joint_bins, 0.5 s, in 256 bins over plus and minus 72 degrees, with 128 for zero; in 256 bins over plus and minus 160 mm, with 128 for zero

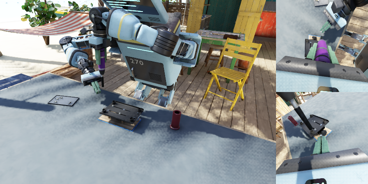R joints 96 69 -87 138 41 -20 -144, 433 -116 98, 45 78 -43, 84 -54 -10, 3. L joints 138 0 -76 84 105 -102 -1, 431 -82 275, 0 -4 -100, -100 0 0, 33. Torso joints 331. Base. Camera 1107 476 566, -78 -40 -47, -47 88 4

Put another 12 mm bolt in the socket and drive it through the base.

104 122 146 129 94 132 140 0 128 128 128 128 128 128 128 1 128 128 128 128
